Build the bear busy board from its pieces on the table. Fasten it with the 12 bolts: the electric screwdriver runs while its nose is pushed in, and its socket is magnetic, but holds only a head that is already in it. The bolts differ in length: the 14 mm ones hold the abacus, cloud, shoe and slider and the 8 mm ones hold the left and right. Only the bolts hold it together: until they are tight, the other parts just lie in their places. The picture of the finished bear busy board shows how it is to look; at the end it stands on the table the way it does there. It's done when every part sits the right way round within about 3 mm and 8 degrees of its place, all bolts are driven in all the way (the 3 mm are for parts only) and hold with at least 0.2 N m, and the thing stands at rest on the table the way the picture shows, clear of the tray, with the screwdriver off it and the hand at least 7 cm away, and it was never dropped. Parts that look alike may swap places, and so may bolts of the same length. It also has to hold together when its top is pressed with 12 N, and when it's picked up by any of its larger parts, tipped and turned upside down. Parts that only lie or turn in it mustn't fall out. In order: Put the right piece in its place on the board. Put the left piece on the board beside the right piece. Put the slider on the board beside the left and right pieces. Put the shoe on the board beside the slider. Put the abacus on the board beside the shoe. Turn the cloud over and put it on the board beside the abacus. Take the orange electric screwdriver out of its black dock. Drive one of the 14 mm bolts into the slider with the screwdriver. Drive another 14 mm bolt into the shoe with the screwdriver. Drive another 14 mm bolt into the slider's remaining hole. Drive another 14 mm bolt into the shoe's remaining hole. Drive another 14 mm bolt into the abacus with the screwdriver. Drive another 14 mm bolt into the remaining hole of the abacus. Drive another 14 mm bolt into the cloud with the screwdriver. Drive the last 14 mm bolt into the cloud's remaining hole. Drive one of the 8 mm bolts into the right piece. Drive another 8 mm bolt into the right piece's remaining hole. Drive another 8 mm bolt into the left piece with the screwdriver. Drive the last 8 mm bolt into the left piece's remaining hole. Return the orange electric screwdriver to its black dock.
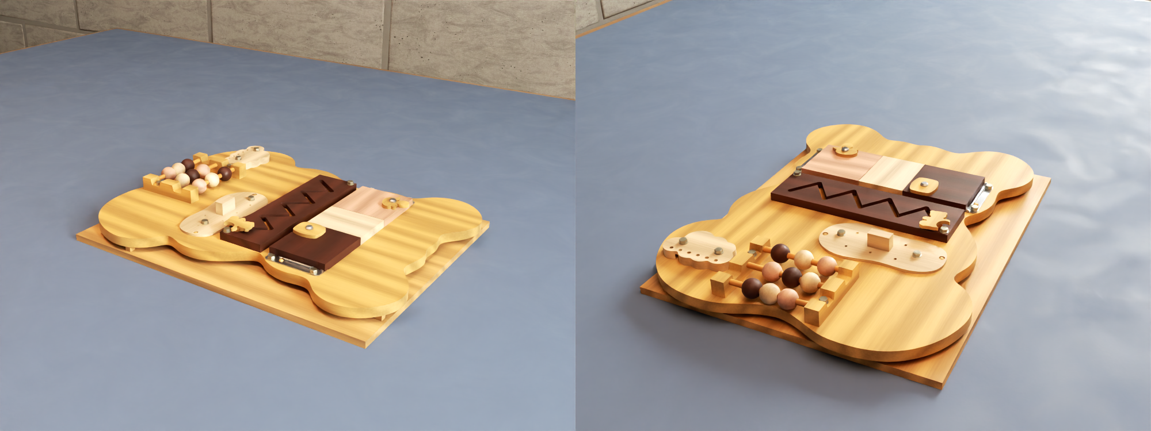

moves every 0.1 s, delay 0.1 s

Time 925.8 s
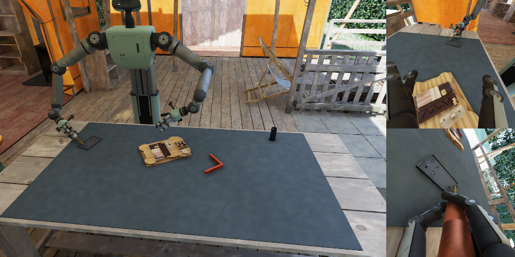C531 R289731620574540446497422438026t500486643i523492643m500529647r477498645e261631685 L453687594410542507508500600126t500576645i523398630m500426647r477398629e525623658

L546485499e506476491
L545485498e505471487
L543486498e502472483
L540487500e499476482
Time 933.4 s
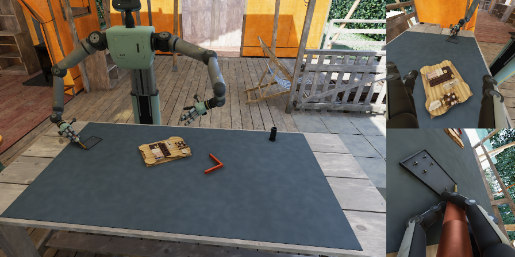C531 R295735612574541446493425434026t500486643i523491643m500529647r477498645e264634680 L486676592410542508509500600126t500576645i523398630m500426647r477398629e527604647

R503500502514508490500
R503500502514508490500
R502499502513507490500
R502499501514507490500
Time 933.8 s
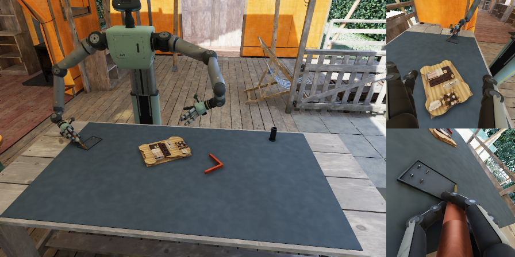C531 R296735613574539446474442423026t500486643i523491643m500529647r477498645e264634682 L486676592410542508509500600126t500576645i523398630m500426647r477398629e527604647

R503499501514508490500i500500501
R503499502514508490500
R502499502514508490500
R503499501514508490500i500499499
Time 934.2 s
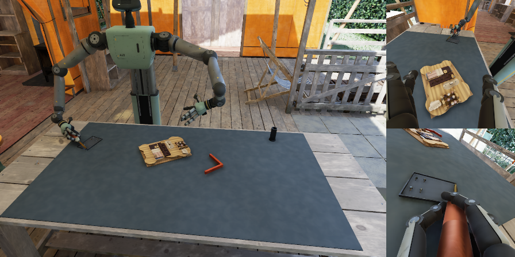C531 R296734614574538445457464417026t500486643i523492644m500529647r477498645e263634685 L486676592410542508509500600126t500576645i523398630m500426647r477398629e527604647

R503499501514508490500
R503498501513507490500
R503498502513507490500
R503498502514508490500
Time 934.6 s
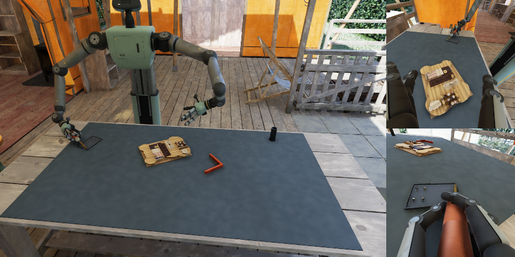C531 R297734614574537444444489418026t500486643i523491643m500529647r477498645e263634687 L486676592410542508509500600126t500576645i523398630m500426647r477398629e527604647

R503498501514508490500
R502499501510505493500
R501500500500500501500i500500501
R500501499492495508500
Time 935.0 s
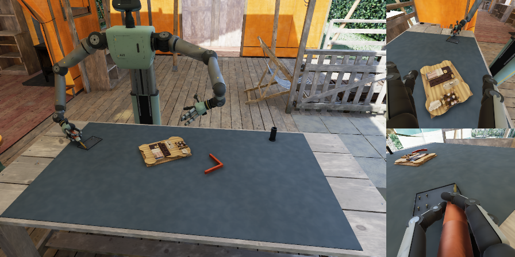C531 R298733615574537443438503421026t500486643i523491643m500529647r477498645e262634688 L486676592410542508509500600126t500576645i523398630m500426647r477398629e527604647

R499501499488493511500
R499501498487492511500i500499499
R499501498487492511500
R499501498487492512500
